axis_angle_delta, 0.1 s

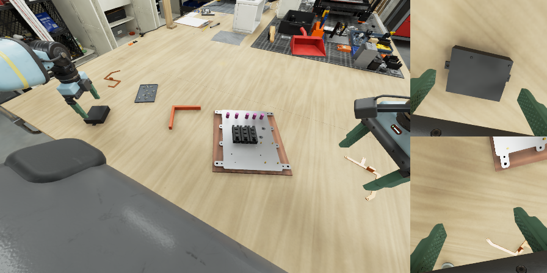R 489 -180 200, 0 0 -100, 91 42 0, 91. L 412 694 64, 0 0 -100, 87 50 0, 109. Base. Head 28 52. Camera 197 35 491, 54 29 -79, 47 -88 0

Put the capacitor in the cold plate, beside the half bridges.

right position: 0.0 0.0 0.0
left position: -0.1 0.0 -0.3
base: 0.0 0.0 0.0
head: -0.1 0.0
